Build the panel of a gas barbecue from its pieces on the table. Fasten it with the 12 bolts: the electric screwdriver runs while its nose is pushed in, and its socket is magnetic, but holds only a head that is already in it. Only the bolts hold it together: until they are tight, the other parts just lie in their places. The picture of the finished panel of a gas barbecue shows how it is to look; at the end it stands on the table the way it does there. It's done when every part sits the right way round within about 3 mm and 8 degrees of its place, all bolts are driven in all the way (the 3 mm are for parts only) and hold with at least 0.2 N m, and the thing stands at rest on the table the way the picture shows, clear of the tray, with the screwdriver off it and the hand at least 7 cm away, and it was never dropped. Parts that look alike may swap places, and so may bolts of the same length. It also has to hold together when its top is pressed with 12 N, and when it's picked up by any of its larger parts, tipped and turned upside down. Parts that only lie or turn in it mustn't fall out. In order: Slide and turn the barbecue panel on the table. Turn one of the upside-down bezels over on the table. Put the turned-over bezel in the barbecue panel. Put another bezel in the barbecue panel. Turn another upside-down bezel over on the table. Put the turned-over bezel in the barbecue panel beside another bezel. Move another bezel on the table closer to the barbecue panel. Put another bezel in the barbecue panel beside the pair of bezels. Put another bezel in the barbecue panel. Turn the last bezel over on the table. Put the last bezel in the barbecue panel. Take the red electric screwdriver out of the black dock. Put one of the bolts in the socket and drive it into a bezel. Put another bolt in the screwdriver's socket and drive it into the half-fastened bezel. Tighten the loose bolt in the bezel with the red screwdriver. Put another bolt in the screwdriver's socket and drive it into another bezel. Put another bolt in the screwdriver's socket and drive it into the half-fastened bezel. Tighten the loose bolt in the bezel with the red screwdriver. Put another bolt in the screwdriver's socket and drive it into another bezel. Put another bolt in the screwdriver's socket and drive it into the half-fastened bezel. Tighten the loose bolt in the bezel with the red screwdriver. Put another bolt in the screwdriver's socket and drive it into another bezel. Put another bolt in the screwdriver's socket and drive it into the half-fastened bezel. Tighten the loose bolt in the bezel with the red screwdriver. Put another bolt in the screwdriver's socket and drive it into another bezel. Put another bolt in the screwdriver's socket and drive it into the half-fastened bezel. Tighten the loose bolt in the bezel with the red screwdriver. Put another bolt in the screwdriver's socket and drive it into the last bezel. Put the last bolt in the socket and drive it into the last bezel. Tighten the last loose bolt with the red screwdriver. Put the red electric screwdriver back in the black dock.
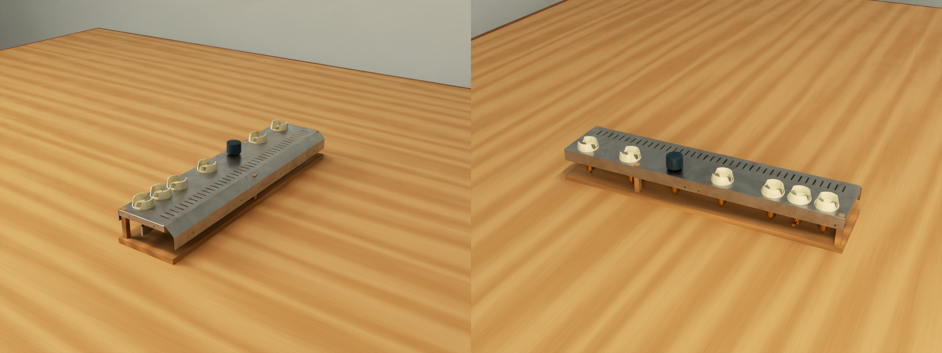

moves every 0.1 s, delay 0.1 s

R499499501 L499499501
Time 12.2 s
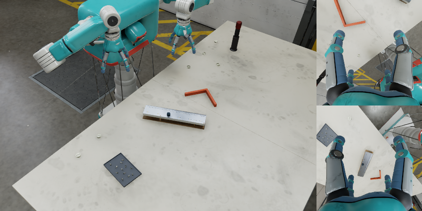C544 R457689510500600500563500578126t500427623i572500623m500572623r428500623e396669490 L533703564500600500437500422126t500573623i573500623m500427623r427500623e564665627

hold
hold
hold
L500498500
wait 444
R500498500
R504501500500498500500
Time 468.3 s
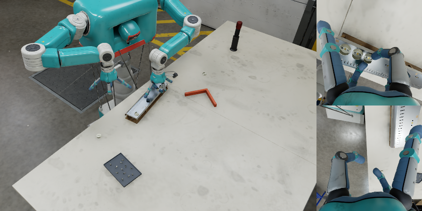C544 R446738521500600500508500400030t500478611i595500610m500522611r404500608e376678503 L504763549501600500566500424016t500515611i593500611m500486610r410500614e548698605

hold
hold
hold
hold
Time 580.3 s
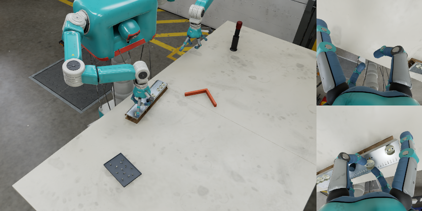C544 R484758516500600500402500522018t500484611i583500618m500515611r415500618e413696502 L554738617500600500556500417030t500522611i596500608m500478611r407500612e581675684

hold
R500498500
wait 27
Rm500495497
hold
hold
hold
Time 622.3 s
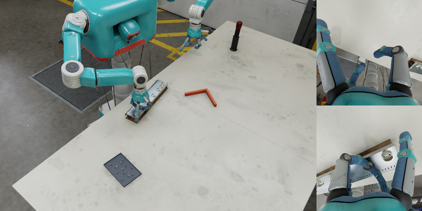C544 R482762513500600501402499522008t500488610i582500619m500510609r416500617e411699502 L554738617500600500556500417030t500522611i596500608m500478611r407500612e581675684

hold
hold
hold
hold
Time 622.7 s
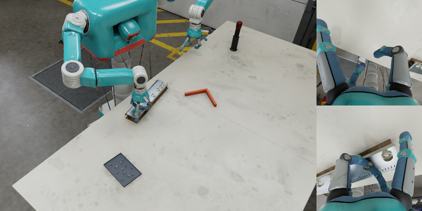C544 R482762513500600501402499522008t500488610i582500619m500510609r416500617e412699502 L554738617500600500556500417030t500522611i596500608m500478611r407500612e581675684

Rt500502500
hold
R500500501499501500500i501500499
R502499500499503500500t500501500i502500499r499500500
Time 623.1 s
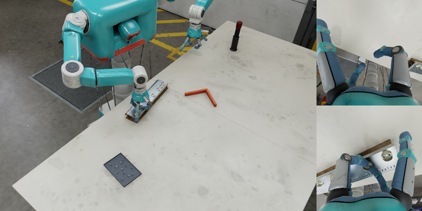C544 R482762513500600501402499522008t500489610i582500619m500510609r416500617e411699502 L554738617500600500556500417030t500522611i596500608m500478611r407500612e581675684

R503499500499504500500i503500498m500500501r498500499
R504499500498505500500i504500498r498500499
R504499500498505500500i504500498r497500498
Ri503500498r497500498
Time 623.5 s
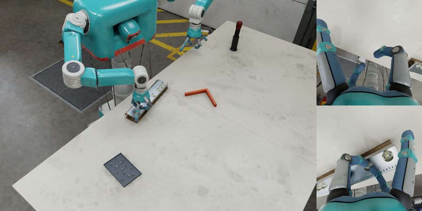C544 R483762513500600500404500528007t500489610i587500616m500510610r414500616e412699502 L554738617500600500556500417030t500522611i596500608m500478611r407500612e581675684

Ri505500496
R500499500r498500498
Ri505500496r498500499
R499498501500500500500r498500499
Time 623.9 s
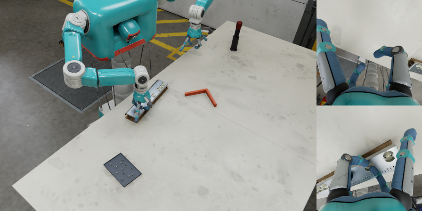C544 R484763513500600500404500529007t500489610i589500614m500510610r411500614e413699502 L554738617500600500556500417030t500522611i596500608m500478611r407500612e581675684

Rr499500499
Rr498500499
R500498500r498500498
hold
hold
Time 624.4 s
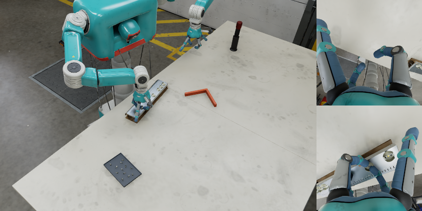C544 R484763513500600500404500529007t500489610i591500613m500510610r410500614e413699502 L554738617500600500556500417030t500522611i596500608m500478611r407500612e581675684

hold
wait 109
R500497500t500502499m500497498
R500496500t500505497i501500499m500492495r498500498
R500493501i502500499m500494496
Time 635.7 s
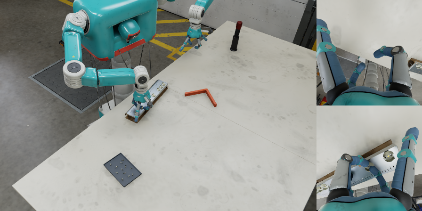C544 R484762513500600500404500529006t500490610i591500613m500509610r410500614e413699502 L554738617500600500556500417030t500522611i596500608m500478611r407500612e581675684

R499489501t500499500i503500497m500500499r496500496
R499485501t500490503m500512504r494500495
R499483501t500486504i505500496m500516504
R500483501t500492502m500511503r496500496
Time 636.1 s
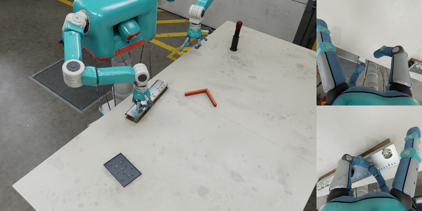C544 R484759513500600500404500529005t500490609i592500612m500508608r410500614e413697502 L554738617500600500556500417030t500522611i596500608m500478611r407500612e581675684

R500486501t500492501m500510502
R500491500t500495500m500506501r497500497
hold
hold
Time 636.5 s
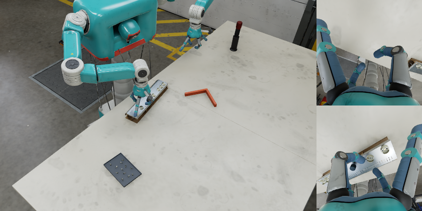C544 R484754513500600500404500529030t500478612i596500608m500521611r410500613e413695501 L554738617500600500556500417030t500522611i596500608m500478611r407500612e581675684

R499498501
hold
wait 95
R500499501500502500500
R499499501500506500500
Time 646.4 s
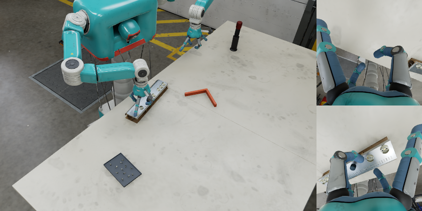C544 R484753513500600500404500529034t500476612i596500608m500523612r410500613e413694501 L554738617500600500556500417030t500522611i596500608m500478611r407500612e581675684

R499499501500511500500
R498499501500517500500
R498499502500522500500
R498500502500526500500
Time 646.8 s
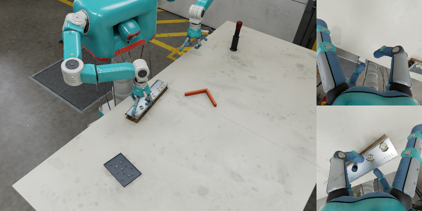C544 R484754514499600500410500545034t500476612i596500608m500523612r410500613e413695501 L554738617500600500556500417030t500522611i596500608m500478611r407500612e581675684

R498500501500528500500
R498500501500528500500
R498500502500528500500
R498500502499528500500
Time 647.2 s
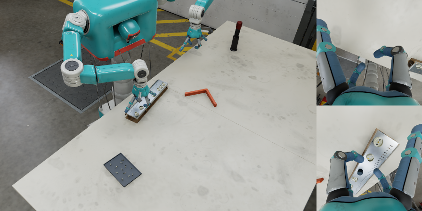C544 R483755514500600500436499577034t500476612i596500608m500523612r410500613e412697502 L554738617500600500556500417030t500522611i596500608m500478611r407500612e581675684

R499500502499525500500
R499500502500521500500
R499500501500516500500
R499499500500510499500
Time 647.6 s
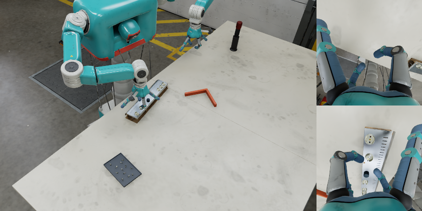C544 R483755515499600500469500595034t500476612i596500608m500523612r410500613e412698502 L554738617500600500556500417030t500522611i596500608m500478611r407500612e581675684

R499498500500505499500
hold
hold
hold
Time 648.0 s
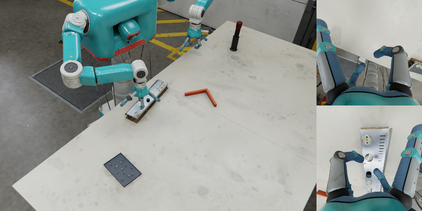C544 R482756515500600500478500598034t500476612i596500608m500523612r410500613e411699502 L554738617500600500556500417030t500522611i596500608m500478611r407500612e581675684

hold
R500498501
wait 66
Rt500501500
R499501501
R500505501m500499499r494500495
R500509501t500503499i499500501m500496498r495500496
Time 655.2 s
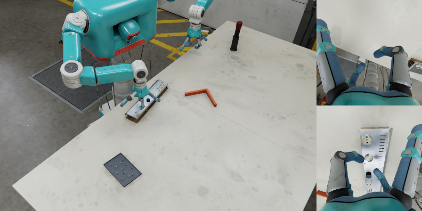C544 R482756515500600500478500598033t500477612i596500608m500523611r409500613e411699502 L554738617500600500556500417030t500522611i596500608m500478611r407500612e581675684

R500511501t500503498i496500503m500495498r499500499
R500511501i495500504r502500502
R500510501500500500500t500499500i501500499m500501501r498500498
R499507501t500499501
